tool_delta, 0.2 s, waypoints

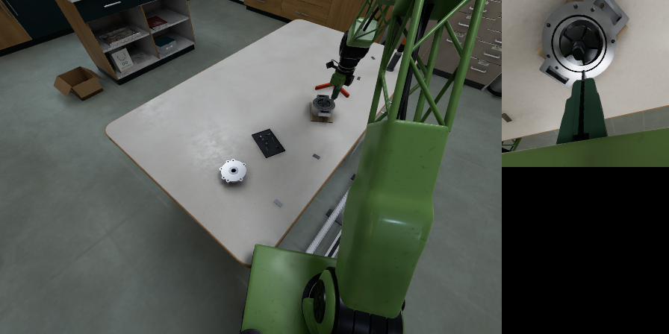R 385 621 825, 0 100 1, 69 -1 73, 2. Base. Head 10 55. Camera 724, 0 82 57, 100 0 0

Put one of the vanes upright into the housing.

R503500505500500500498
